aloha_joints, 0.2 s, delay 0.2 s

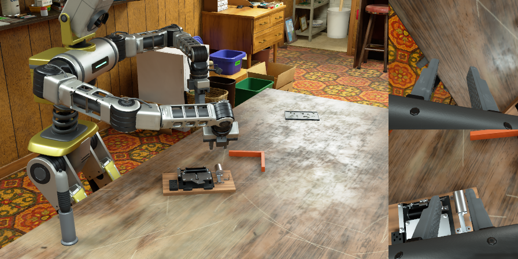R joints 78 15 -83 49 -62 79 -84, 534 -11 129, -25 59 -77, 92 39 0, 35. L joints 89 65 -91 119 -91 88 89, 380 263 154, 0 0 -100, 58 -82 0, 41. Torso joints 381. Base. Camera 986 -1554 853, -30 87 -38, 95 32 -2
[1.549, 1.135, -1.589, 2.074, -1.597, 1.543, 1.555, 0.37, 1.363, 0.260, -1.447, 0.864, -1.077, 1.380, -1.470, 0.32, 0.381, 0.000, 0.000, 0.000]

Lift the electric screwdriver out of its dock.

[1.555, 1.136, -1.585, 2.075, -1.591, 1.550, 1.555, 0.37, 1.508, 0.315, -1.450, 0.971, -1.010, 1.452, -1.348, 0.32, 0.378, 0.000, 0.000, 0.000]
